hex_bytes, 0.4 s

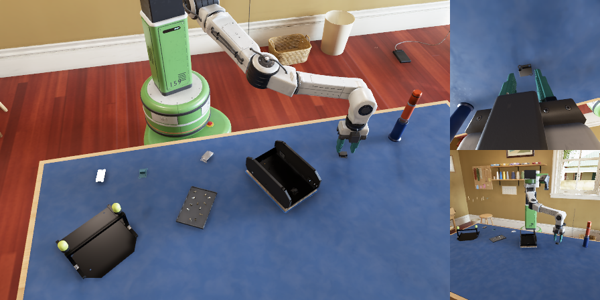R 451 1019 899, 0 100 0, -100 0 4, 42. Base. Camera 1819, 0 75 66, 100 0 0

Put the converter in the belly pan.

8057FD8AF8008008008E4800800800
